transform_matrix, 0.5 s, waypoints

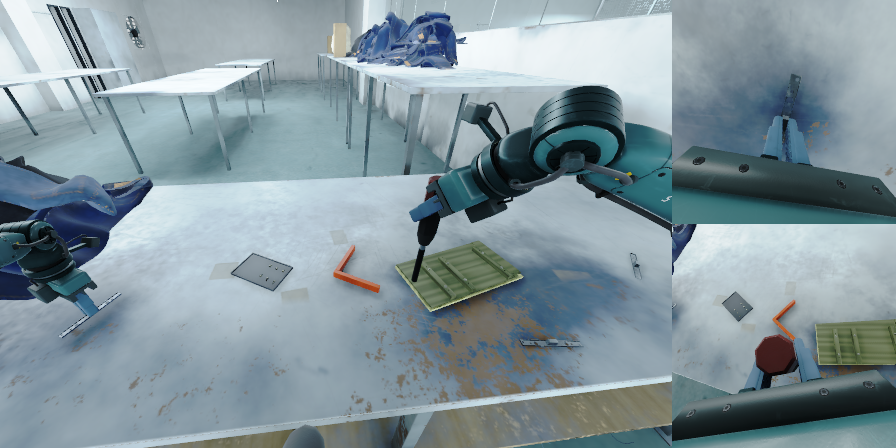R 457 -194 1068, 59 28 -76, 42 -91 0, 30. L 543 523 792, 0 0 -100, -45 -89 0, 7. Base. Camera 117 -9 1291, 82 -8 -57, -10 -99 0
right matrix: 0.687 0.421 0.593 0.457 0.317 -0.907 0.277 -0.194 0.654 -0.002 -0.756 1.068; gripper: 0.030
left matrix: 0.891 -0.453 -0.003 0.543 -0.453 -0.891 0.001 0.523 -0.003 0.000 -1.000 0.792; gripper: 0.007
base: 0.000 0.000 0.000

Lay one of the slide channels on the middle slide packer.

right matrix: 0.686 0.421 0.593 0.457 0.317 -0.907 0.277 -0.195 0.655 -0.002 -0.756 1.069; gripper: 0.000
left matrix: 0.995 -0.099 -0.002 0.560 -0.099 -0.995 0.002 0.442 -0.002 -0.002 -1.000 0.845; gripper: 0.000
